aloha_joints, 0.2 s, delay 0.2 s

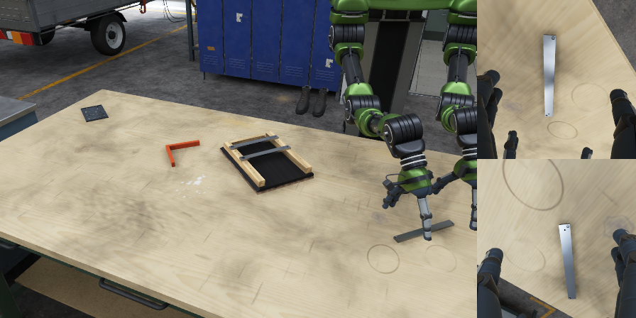R joints -3 60 53 14 -70 162, 840 -155 87, 8 4 -100, -93 -37 -9, 126, tips 0 -75 146, 12 74 147, -12 75 147. L joints -20 61 54 -18 -79 -138, 790 -19 91, 3 -17 -99, 93 36 -4, 126, tips 0 75 146, 12 -74 146, -12 -74 147. Torso joints 380. Base. Camera 1652 -552 764, -85 -5 -53, -6 100 0
[-0.346, 1.058, 0.935, -0.322, -1.385, -2.401, 1.00, 0.000, 0.075, 0.146, 0.012, -0.074, 0.146, -0.012, -0.074, 0.147, -0.048, 1.046, 0.928, 0.245, -1.221, 2.821, 1.00, 0.000, -0.075, 0.146, 0.012, 0.074, 0.147, -0.012, 0.075, 0.147, 0.380, 0.000, 0.000, 0.000]

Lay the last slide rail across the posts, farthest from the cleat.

[-0.352, 1.057, 0.925, -0.326, -1.376, -2.392, 0.77, 0.000, 0.051, 0.152, 0.012, -0.055, 0.151, -0.012, -0.055, 0.152, -0.048, 1.030, 0.933, 0.252, -1.213, 2.811, 0.74, 0.000, -0.049, 0.152, 0.012, 0.054, 0.152, -0.012, 0.053, 0.152, 0.380, 0.000, 0.000, 0.001]
